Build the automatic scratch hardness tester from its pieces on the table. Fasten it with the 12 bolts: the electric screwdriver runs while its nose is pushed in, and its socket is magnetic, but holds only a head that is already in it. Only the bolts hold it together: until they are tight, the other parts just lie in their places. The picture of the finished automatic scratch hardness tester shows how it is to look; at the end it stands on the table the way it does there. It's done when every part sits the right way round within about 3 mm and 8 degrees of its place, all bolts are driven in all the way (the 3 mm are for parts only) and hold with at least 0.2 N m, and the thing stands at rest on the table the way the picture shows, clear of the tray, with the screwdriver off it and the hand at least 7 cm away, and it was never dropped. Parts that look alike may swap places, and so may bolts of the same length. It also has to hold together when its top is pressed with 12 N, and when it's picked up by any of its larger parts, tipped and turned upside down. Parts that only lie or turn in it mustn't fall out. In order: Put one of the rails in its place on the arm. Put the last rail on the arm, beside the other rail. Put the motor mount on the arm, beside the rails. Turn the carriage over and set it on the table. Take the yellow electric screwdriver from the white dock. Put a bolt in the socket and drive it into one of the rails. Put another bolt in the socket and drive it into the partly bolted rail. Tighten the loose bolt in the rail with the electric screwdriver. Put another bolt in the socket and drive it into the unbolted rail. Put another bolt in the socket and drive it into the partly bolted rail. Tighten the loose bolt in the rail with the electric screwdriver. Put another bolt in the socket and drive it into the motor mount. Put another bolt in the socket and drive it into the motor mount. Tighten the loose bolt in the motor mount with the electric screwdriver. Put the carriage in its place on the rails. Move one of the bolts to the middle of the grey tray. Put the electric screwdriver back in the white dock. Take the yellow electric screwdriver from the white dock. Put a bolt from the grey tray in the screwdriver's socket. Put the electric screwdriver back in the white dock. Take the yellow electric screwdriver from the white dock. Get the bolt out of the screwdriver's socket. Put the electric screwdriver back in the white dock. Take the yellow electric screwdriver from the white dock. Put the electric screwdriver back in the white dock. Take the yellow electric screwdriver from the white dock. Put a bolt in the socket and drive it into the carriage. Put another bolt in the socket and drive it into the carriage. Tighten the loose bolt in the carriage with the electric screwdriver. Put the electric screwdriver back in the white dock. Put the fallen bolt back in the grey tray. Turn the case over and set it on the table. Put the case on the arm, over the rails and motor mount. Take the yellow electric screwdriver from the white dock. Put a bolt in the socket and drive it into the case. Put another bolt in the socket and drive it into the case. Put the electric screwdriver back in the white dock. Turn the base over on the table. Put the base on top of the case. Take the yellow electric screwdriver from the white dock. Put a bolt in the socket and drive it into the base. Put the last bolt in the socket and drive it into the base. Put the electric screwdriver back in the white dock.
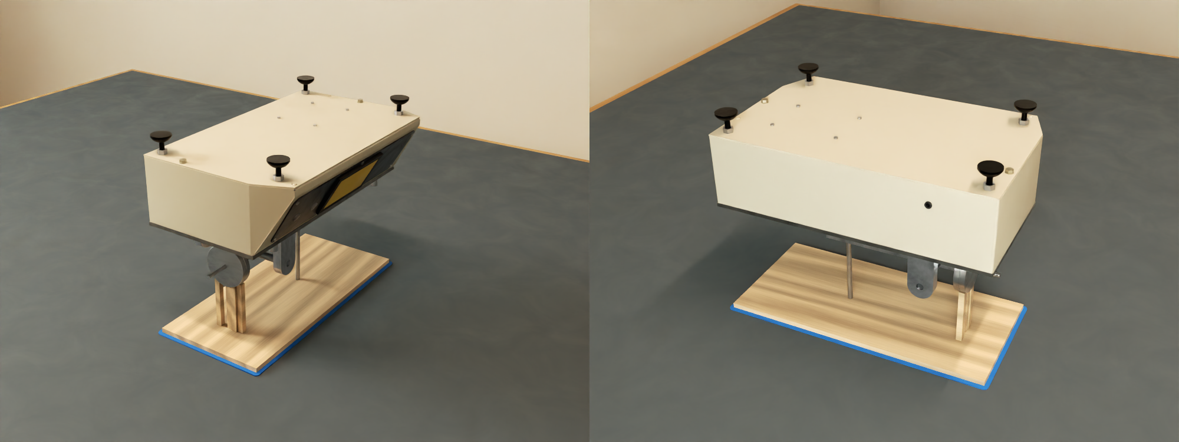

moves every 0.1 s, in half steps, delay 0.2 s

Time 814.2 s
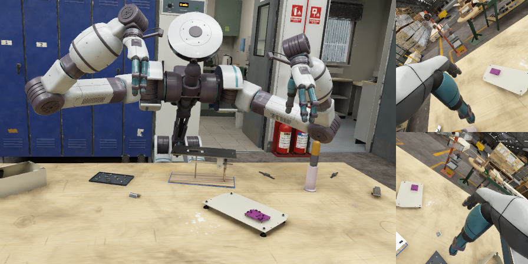C514 R449533547500600500519500402119t521487652i530630654m506630655e356551581 L586547549500600500481500598119t521514652i530370654m506370654e641574628

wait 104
R500502500 L500502500
hold
Re494494508 Le502494510
hold
Re490488514 Le502488516
Re490488516 Le501490518
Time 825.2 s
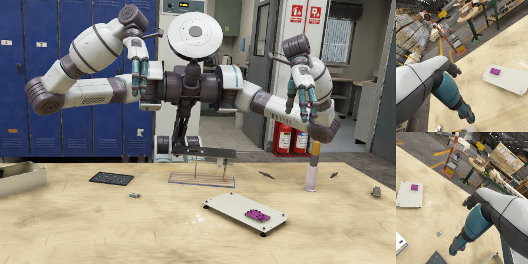C514 R449533547500600500519500402119t521487652i530630654m506630655e355550581 L586547549500600500481500598119t521514652i530370654m506370654e641574629

Re487484518 Le501486520
R500504500e487486518 L500504500e501488520
Re487484518 Le503486520
Re487482520 Le503484522
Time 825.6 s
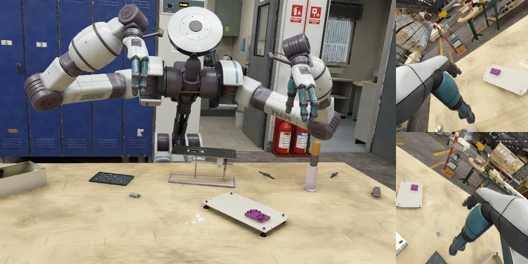C514 R449533547500600500519500402119t521487652i530630654m506630655e353547584 L586547549500600500481500598119t521514652i530370654m506370654e641571632

Re485480522 Le503482524
Re485476524 Le503480526
Re485476524 L500502500e503480526
R500502500e485474524 Le503478526
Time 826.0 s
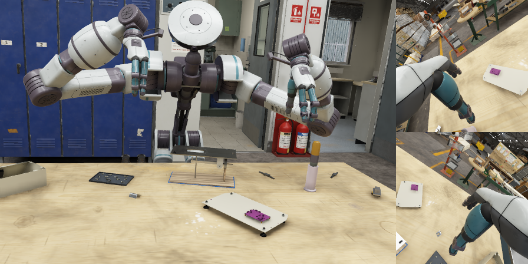C514 R449533547500600500519500402119t521487652i530630654m506630655e351543588 L586547549500600500481500598119t521514652i530370654m506370654e642568636

Re483472526 Le501476528
Re485470526 L500502500e501474528
Re485468526 Le501472530
Re485468528 Le501472530
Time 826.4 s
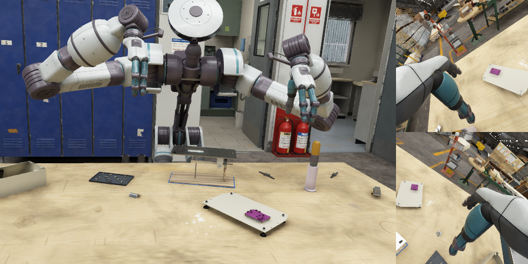C514 R449533547500600500519500402119t521487652i530630654m506630655e348538593 L586547549500600500481500598119t521514652i530370654m506370654e643563642

Re485466528 Le501470530
Re487466528 Le499470530
R500502500e487464528 Le499468530
Re487464528 Le499468530
